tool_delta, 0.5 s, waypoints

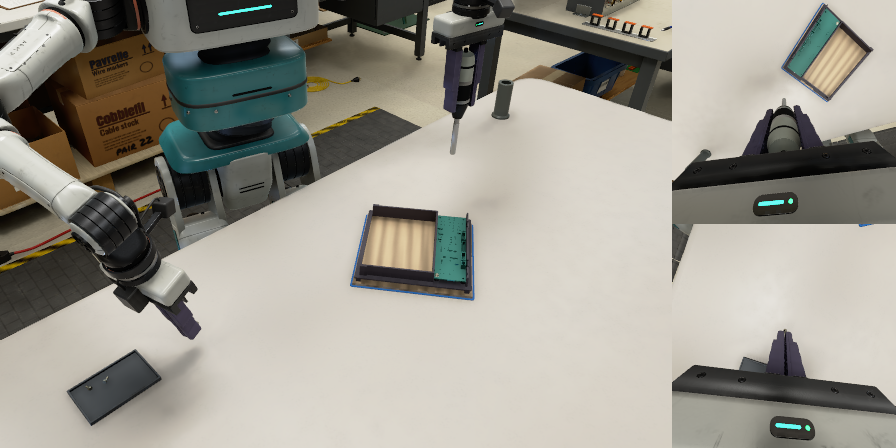R -238 667 609, 20 96 21, 84 -5 -55, 2. L 227 477 1000, 0 100 -1, -84 0 -54, 37. Base. Camera 718, -1 61 79, 100 1 0

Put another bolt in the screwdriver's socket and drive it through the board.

R676549550491542511498 L500500499500500500484
